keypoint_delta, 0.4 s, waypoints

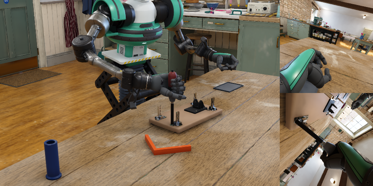R 163 429 1310, 75 8 -66, 65 14 75, 0, tips 35 63 103, 20 37 70, 5 35 69, -9 31 65, -21 30 63. L 442 474 1822, 11 54 -83, -97 25 4, 5, tips 17 -33 106, 18 -61 108, 6 -44 74, -10 -40 66, -22 -39 60. Base. Camera 594, 0 31 95, 100 1 0

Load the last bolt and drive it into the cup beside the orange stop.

R500507500500500500500500500t499502499i502507486m501507488r499511489l501510485 L500500499504499499495501499t500500500i500500500m500500499r500500500l500500500 B500500500
